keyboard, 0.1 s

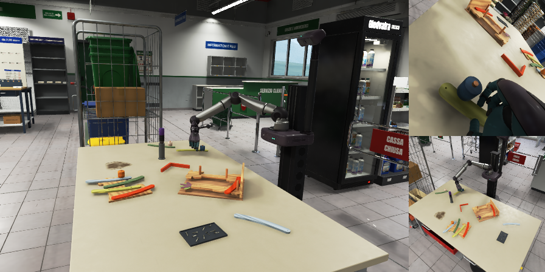R -40 555 1973, 0 100 -2, 4 -2 -100, 12, tips 17 28 106, 18 66 107, 6 45 63, -10 43 56, -22 42 51. Base. Camera 573, 1 22 98, 100 -3 0

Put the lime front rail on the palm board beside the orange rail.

> r10 s9 i1 e1 l1 x12
